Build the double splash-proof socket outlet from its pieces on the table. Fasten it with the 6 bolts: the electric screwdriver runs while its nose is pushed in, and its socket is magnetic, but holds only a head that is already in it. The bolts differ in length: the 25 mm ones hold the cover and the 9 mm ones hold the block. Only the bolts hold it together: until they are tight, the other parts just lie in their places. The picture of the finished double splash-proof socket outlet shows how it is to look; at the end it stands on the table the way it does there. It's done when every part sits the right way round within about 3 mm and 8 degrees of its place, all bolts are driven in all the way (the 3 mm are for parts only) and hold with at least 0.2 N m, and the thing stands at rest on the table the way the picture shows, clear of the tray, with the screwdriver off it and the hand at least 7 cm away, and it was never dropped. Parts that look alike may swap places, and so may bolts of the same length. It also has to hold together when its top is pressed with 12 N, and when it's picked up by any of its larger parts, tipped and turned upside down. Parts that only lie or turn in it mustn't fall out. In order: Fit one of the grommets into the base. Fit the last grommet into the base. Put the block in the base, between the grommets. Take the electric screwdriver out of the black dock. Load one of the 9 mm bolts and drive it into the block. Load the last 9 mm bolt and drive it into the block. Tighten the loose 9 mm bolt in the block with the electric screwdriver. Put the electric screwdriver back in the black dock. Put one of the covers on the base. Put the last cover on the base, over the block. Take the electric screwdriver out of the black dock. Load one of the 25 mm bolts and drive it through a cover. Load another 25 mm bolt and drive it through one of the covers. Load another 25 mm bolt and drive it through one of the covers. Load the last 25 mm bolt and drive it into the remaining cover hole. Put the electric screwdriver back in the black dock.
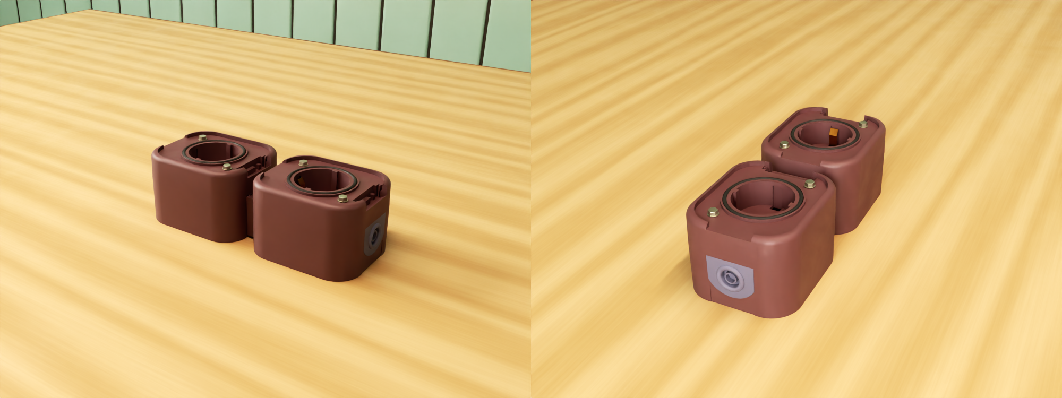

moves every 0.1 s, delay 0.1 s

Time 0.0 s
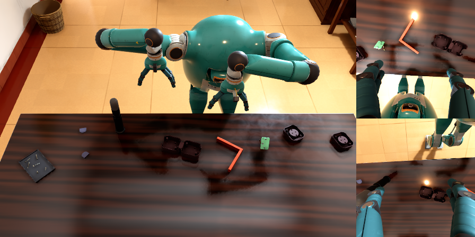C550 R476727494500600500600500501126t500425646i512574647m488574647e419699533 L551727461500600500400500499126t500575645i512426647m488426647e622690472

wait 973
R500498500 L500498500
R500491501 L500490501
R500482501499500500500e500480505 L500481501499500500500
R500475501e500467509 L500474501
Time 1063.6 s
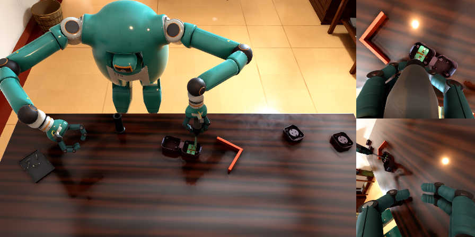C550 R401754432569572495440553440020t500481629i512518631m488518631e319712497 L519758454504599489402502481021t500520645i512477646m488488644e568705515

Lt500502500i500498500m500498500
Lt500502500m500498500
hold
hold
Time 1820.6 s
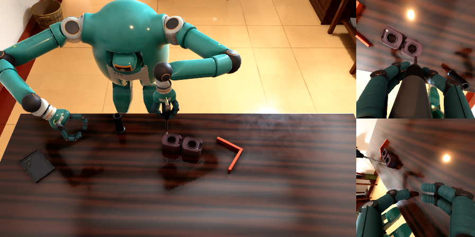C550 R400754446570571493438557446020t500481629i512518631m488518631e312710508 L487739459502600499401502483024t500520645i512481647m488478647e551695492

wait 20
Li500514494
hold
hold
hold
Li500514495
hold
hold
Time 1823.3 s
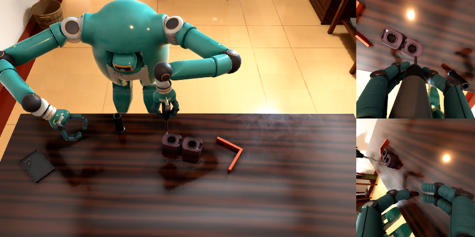C550 R400754446570571493438557446020t500481629i512518631m488518631e312710508 L487739459502600499401502483024t500520645i512481646m488478647e551695492

hold
hold
hold
hold
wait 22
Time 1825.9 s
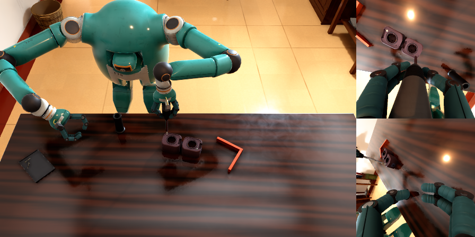C550 R400754446570571493438557446020t500481629i512518631m488518631e312710508 L487739459502600499401502483024t500520645i512481646m488478647e551695492

hold
hold
hold
hold
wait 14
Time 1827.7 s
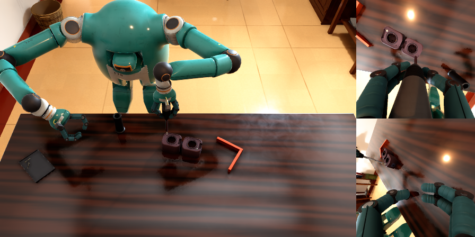C550 R400754446570571493438557446020t500481629i512518631m488518631e312710508 L487739459502600499401502483024t500520645i512481646m488478647e551695492

hold
hold
hold
hold
hold
Lm500517494
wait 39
Li500513495
hold
hold
hold
hold
hold
hold
hold
hold
hold
hold
hold
hold
hold
hold
hold
hold
hold
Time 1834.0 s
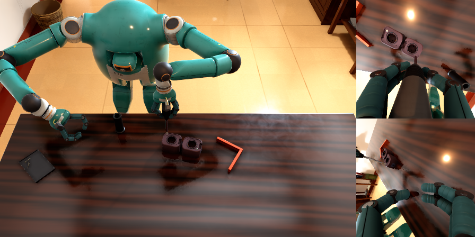C550 R400754446570571493438557446020t500481629i512518631m488518631e312710508 L487739459502600499401502483024t500520645i512481646m488478647e551695492

hold
hold
hold
hold
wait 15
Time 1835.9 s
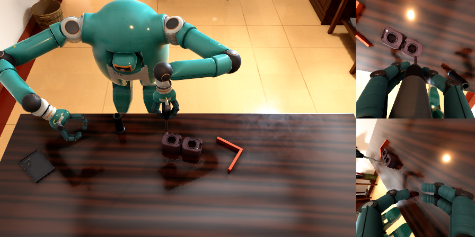C550 R400754446570571493438557446020t500481629i512518631m488518631e312710508 L487739459502600499401502483024t500520645i512481646m488478647e551695492

hold
hold
hold
hold
hold
Li500513496
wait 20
L500500500
hold
L500501500
